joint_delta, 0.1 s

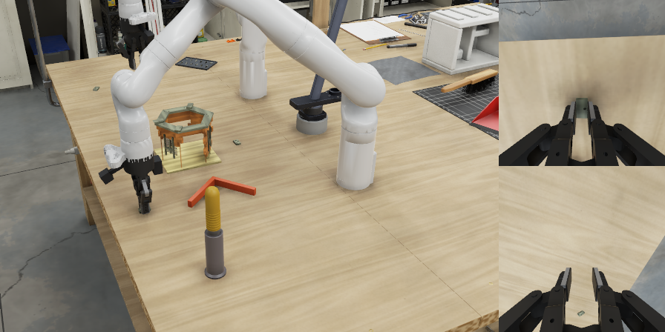R joints -7 22 -12 101 5 58 103, 473 -316 198, -1 1 -100, 94 33 -1, 30. L joints 21 53 20 79 -20 51 6, 620 226 26, 0 0 -100, -4 -100 0, 15. Camera 864 1395 827, -36 -78 -51, -91 42 0

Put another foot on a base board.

R459524530482494487489500 L502491502498503511497485
